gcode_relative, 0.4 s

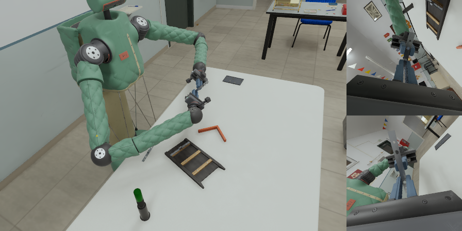R 621 -21 244, -38 92 0, 65 27 -71, 12. L 636 9 269, 38 -93 -2, 64 28 -71, 7. Camera 1070 -1028 1011, -40 65 -65, 88 46 -8

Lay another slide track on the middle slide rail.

T1 G91 G1 X-0.1 Y0.3 Z0.3 A0.0 B0.0 C0.0 S31.6
T2 G91 G1 X0.0 Y0.0 Z0.0 A0.0 B0.0 C0.0 S0.0
